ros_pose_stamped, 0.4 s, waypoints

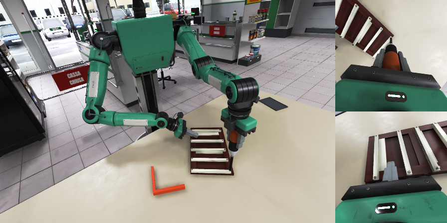R 533 67 22, 43 73 -53, 86 -50 0, 0. L 797 73 195, 1 1 -100, 100 4 1, 36. Base. Camera 1122 -288 643, -79 28 -55, 40 91 -11
right_pose: {position: {x: 0.5329, y: 0.0669, z: 0.0217}, orientation: {x: -0.757, y: -0.437, z: -0.421, w: 0.242}}
right_gripper: {position: 0.0000}
left_pose: {position: {x: 0.7966, y: 0.0735, z: 0.1949}, orientation: {x: 0.693, y: 0.721, z: 0.006, w: 0.002}}
left_gripper: {position: 0.0357}
base: {forward: 0.0000, left: 0.0000, turn_left: 0.000}

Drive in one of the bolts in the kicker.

right_pose: {position: {x: 0.5290, y: 0.0582, z: -0.0019}, orientation: {x: -0.771, y: -0.441, z: -0.398, w: 0.229}}
left_pose: {position: {x: 0.7975, y: 0.0724, z: 0.1908}, orientation: {x: 0.693, y: 0.721, z: 0.006, w: 0.002}}
left_gripper: {position: 0.0259}
